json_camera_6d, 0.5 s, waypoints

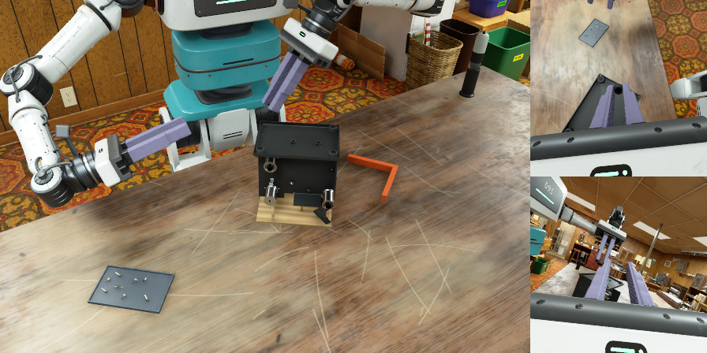R -160 -94 933, 89 -44 13, 31 38 -87, 32. L 15 -156 1035, -50 80 33, -51 -58 64, 17. Base. Camera 798, -1 -78 -63
{"right": {"position": [-0.160, -0.094, 0.933], "rotation": [-0.332, -0.815, -0.475, 0.310, 0.381, -0.871], "gripper": 0.032}, "left": {"position": [0.015, -0.156, 1.035], "rotation": [-0.703, -0.156, -0.694, -0.507, -0.575, 0.642], "gripper": 0.017}, "base": [0.000, 0.000, 0.000]}

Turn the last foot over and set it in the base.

{"right": {"position": [-0.159, -0.093, 0.935], "rotation": [-0.331, -0.815, -0.476, 0.309, 0.382, -0.871], "gripper": 0.032}, "left": {"position": [0.006, -0.155, 1.064], "rotation": [-0.798, 0.189, -0.572, -0.573, -0.529, 0.626], "gripper": 0.000}, "base": [0.000, 0.000, 0.000]}
